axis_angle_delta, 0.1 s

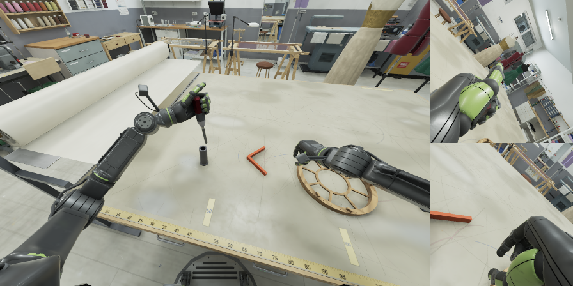R 470 -335 903, 21 0 -98, 98 -5 21, 10, tips 15 29 125, 15 65 125, 6 43 74, -10 40 66, -21 39 59. L 529 4 1125, -21 -97 13, -98 21 1, 0, tips 54 -100 77, 22 -47 79, 5 -45 79, -12 -46 79, -31 -57 82. Base. Head 0 45. Camera 104 -1 1365, 70 0 -71, 0 -100 0

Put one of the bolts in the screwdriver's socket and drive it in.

right position: 0.0 0.0 0.0; gripper: 0.9; thumb: 0.0 0.0 0.0; index: 0.0 0.0 0.0; middle: 0.0 0.0 0.0; ring: 0.0 0.0 0.0; little: 0.0 0.0 -0.1
left position: -1.0 -0.5 3.3; rotation: -0.60 0.57 -0.56 14.2; thumb: 0.0 0.0 0.0; index: 0.0 0.1 -0.4; middle: 0.0 0.0 -0.5; ring: 0.0 0.0 -0.3; little: 0.0 0.1 -0.1
base: 0.0 0.0 0.0
